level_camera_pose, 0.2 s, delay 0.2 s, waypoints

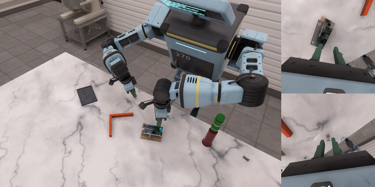R -32 749 739, 33 94 9, -25 0 97, 24. L 93 707 516, -1 100 0, -3 0 100, 37. Base. Camera 798, 1 71 70, 100 -1 0
R492687435533594509475500597024 L523677379499600500497500600037 B500500500

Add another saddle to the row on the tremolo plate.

R492687435533594508475500597024 L535683394500600500444500583037
